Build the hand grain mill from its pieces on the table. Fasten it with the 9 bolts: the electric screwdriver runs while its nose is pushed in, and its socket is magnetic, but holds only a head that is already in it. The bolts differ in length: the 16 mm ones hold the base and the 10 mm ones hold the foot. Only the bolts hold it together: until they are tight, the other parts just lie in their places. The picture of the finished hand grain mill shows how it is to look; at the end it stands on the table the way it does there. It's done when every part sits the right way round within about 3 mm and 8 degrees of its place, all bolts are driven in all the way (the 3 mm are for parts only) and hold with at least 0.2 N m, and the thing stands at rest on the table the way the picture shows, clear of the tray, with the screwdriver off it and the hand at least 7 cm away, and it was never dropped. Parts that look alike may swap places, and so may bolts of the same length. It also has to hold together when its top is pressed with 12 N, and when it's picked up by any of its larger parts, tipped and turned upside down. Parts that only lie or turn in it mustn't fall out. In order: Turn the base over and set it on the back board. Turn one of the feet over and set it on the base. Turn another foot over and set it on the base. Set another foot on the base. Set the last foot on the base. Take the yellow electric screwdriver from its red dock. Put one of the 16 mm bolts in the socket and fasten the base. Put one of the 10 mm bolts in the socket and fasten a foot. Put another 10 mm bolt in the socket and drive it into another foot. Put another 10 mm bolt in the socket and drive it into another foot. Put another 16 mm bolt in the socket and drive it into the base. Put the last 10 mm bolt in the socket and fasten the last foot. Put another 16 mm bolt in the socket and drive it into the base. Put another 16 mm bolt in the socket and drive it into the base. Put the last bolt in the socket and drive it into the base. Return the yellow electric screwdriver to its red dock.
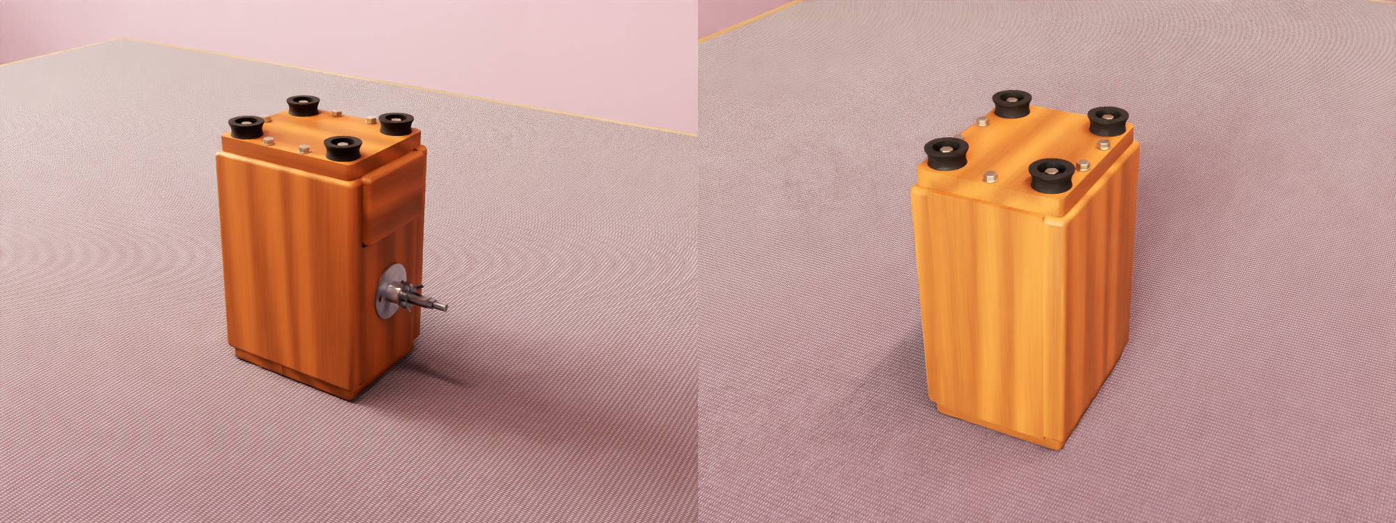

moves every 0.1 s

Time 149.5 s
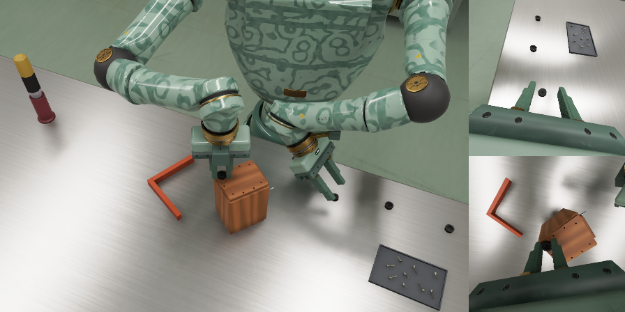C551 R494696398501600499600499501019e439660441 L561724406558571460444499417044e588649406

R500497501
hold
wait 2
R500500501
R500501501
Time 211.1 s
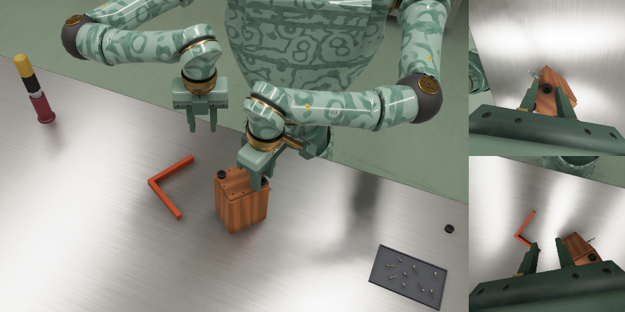C551 R483689424501600498600499502034e421651457 L515695394499600500437500422034e585649407

L506481500
L512477499500499500500
L523478499
L533483499500499500500
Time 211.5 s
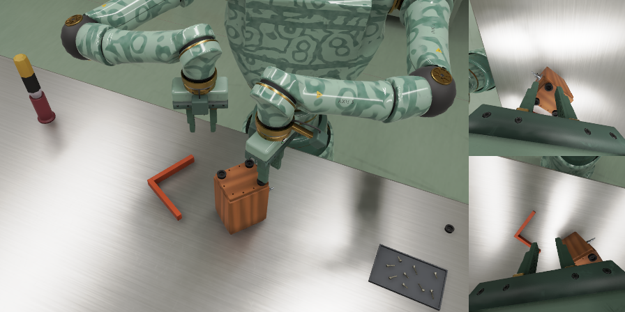C551 R483689424501600498600499502034e421651457 L520686393499600500438499422034e590643405

L542490498e540497496
L548498496500499499500
L552505496
L552509497501499500500
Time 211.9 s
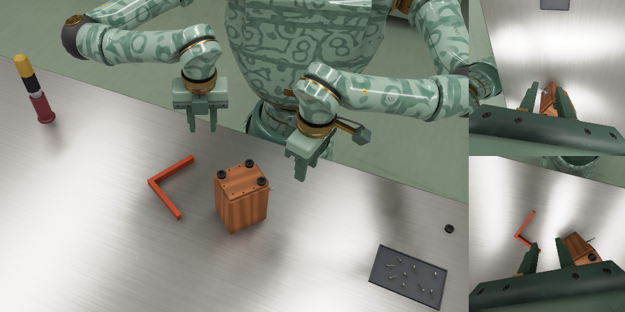C551 R483689424501600498600499502034e421651457 L538685391499600499439498421034e609643404

L552511497501499500500
L552512497501498499510e546513511
L551514498
L551515498
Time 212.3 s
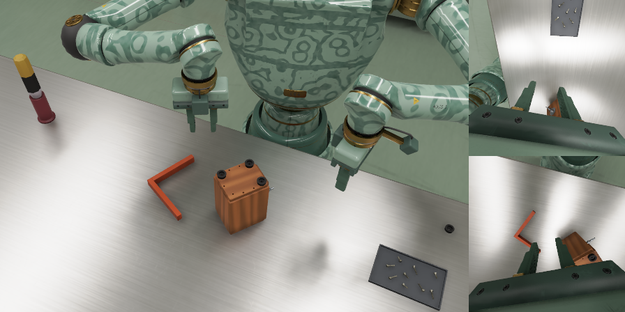C551 R483689424501600498600499502034e421651457 L560690390499600500440499420044e628648408

L551516498500499500500
L550517498
L551519497500499499500
L550519497500499499500
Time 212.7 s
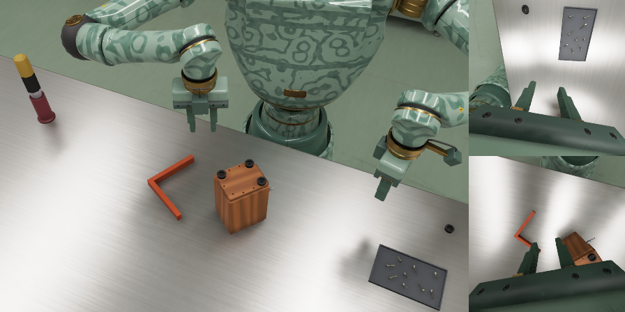C551 R483688424501600498600499502034e421651457 L581697388499600499441499419044e646653418

L548520497
L548522497500499500500
L547524497500498499500e525511529
L546526497
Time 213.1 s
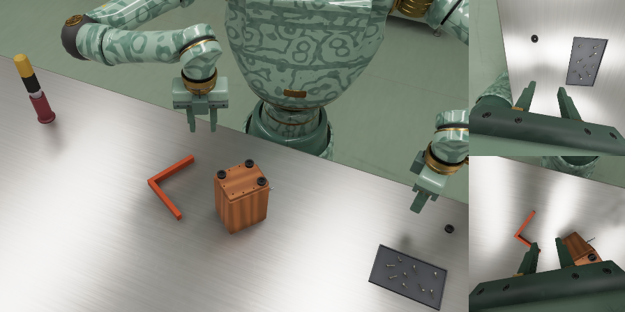C551 R483688424501600498600499502034e421651457 L601706386499600500442499418044e658657429

L543529498
L541531498500499500500
L534529498
L526526499
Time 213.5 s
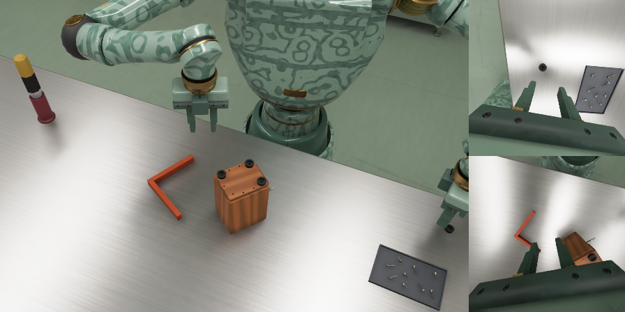C551 R483688424501600498600499502034e421651457 L617718385499600500444500417044e665660439

L516520500499499500500
L509514500
L504506500
L501502500
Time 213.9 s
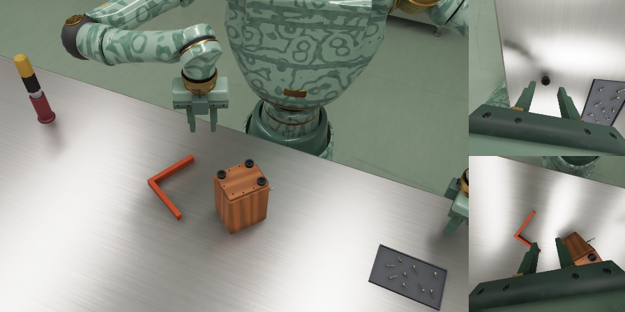C551 R483688424501600498600499502034e421651457 L622725385499600500444499417044e666661441

hold
hold
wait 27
L501500500
L502503501
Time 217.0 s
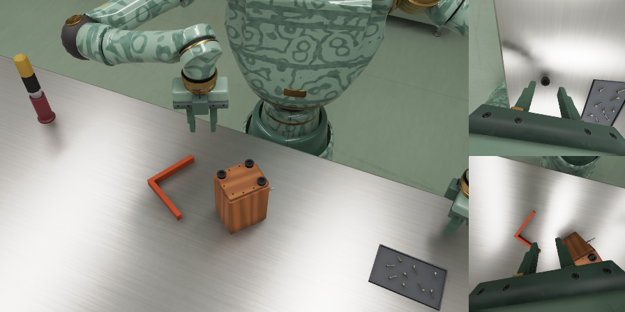C551 R483688424501600498600499502034e421651457 L622725385499600499444499417044e666662441

L503507501
L503512502
L502514501
L502512501
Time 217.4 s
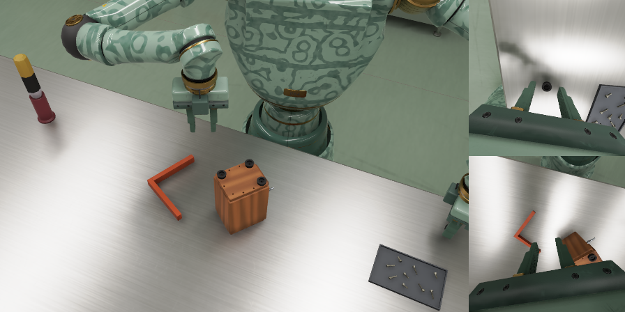C551 R483688424501600498600499502034e421651457 L623730385499600500444499417044e666663442

L501508500
hold
L500501501
L500500501500500500460
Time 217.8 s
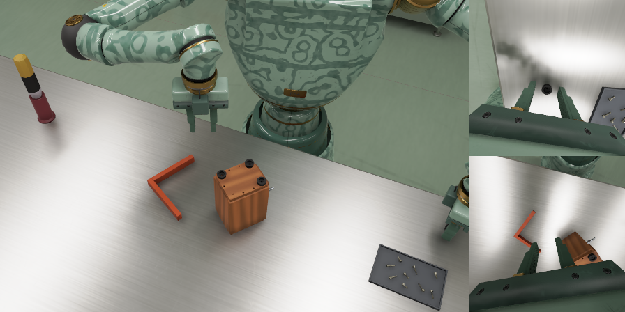C551 R483688424501600498600499502034e421651457 L623732385499600500444499417044e666664442

L500499501500500500460
L500499500500500500465
hold
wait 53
R497497502500502500500 L499495501
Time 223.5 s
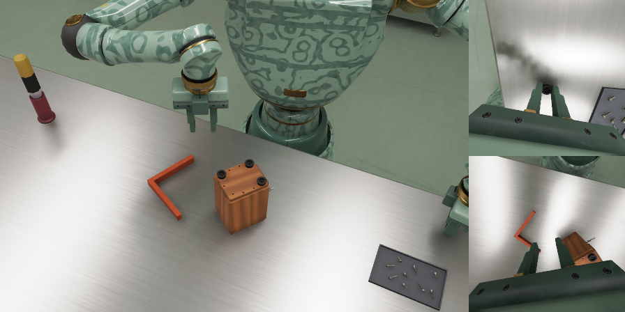C551 R483688424501600498600499502034e421651457 L623732385499600500444499417019e666664442

R494494504500505500500 L498489501
R487490507500509499500 L493480501
R480487510499513499500 L487473500
R472486513499518499500 L478466500
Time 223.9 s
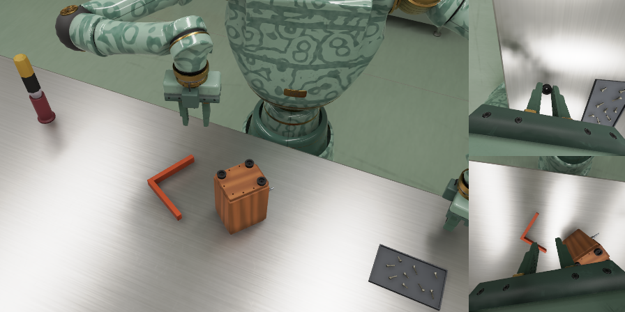C551 R478685427501600498599498489034e417647462 L621725385499600499444499417019e666662441

R466486516500521499500 L470463500
R462488518500522499500 L463465500
R461490519500522499500 L458469500
R461491519500523499500 L454472500
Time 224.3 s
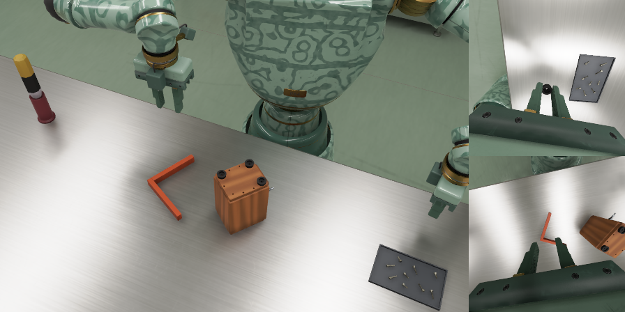C551 R463680434502600496591496459034e409642481 L606710385499600499444499417019e661659433

R461492519500522499500 L453475501
R460493519500523499500 L451477501
R460494519501523499540 L450479501
R460494519501522499540 L450481501
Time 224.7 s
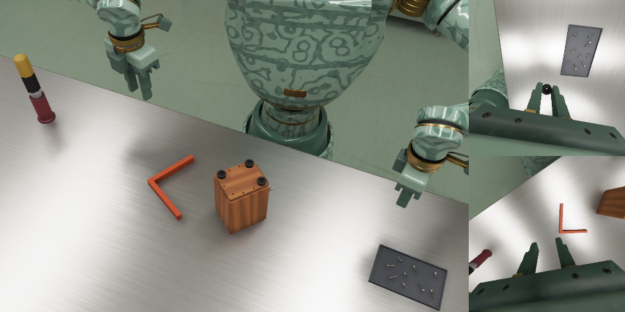C551 R447677442503600495573495432049e406637502 L586701386499600499444499417019e648656421

R460495519500522499527 L450482500
R459495519500522499500 L448483500
R460496519501522499500 L449485501500500500500
R461496519501522498500 L449486501
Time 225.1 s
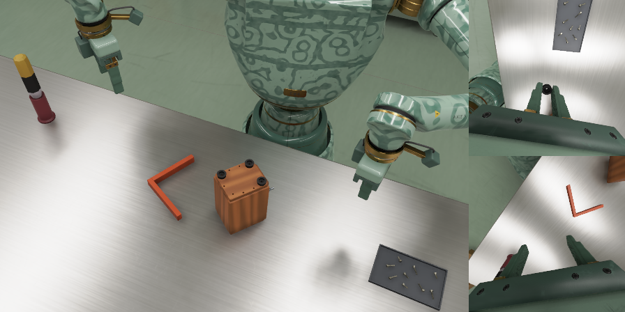C551 R431675450504600495548494413076e409632521 L565694386500600500444500417019e632651410

R460496519500523498500 L448486501e453491483
R460496520500523499500 L447487501
R459497520501522499500 L447489501
R460498519501522499500 L448489501
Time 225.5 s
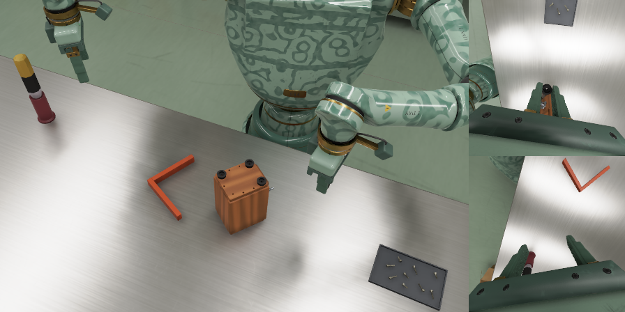C551 R414674458505600494517493402076e413629533 L543689387500600500444500417019e611647405

R461498519501522498500e507497515 L449490502
R461498519501522498500 L448493502
R461499519501522498500 L447495500
R461500519501522499500 L447499500
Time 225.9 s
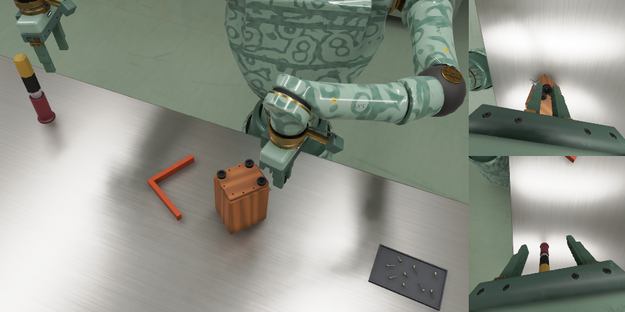C551 R398673467506600493485494401076e416627538 L521686388500600500444500417019e590643405

R461500520501522499500e502498504 L448502501e446502514
R461502520501522498500 L455506501
R462504518501522498500 L464509500
R466505515502520499500 L476510499
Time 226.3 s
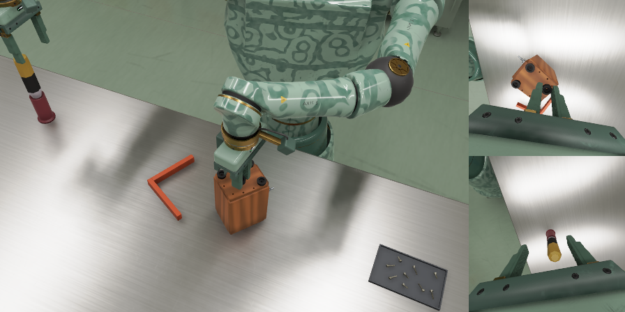C551 R381674475508599493454497411076e417626538 L502688388500600500444500417019e569643412

R472506513502517499500 L486509499
R480506510501512499500 L494505499
R488505506500508500500
R495502502
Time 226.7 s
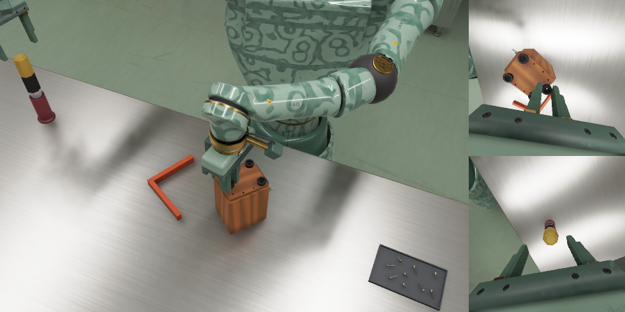C551 R372677479508599493438499422076e416626537 L498690388500600500444499417019e565644415

hold
L501500500
hold
hold
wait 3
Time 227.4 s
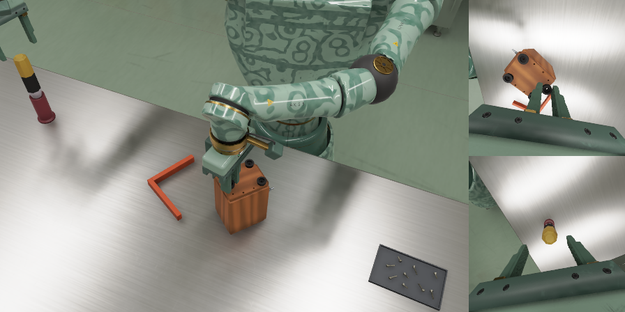C551 R372677479507599493437499422076e416626537 L498690388500600500444499417019e565644414

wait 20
L501500500
L503500499
L504503497
L504507496
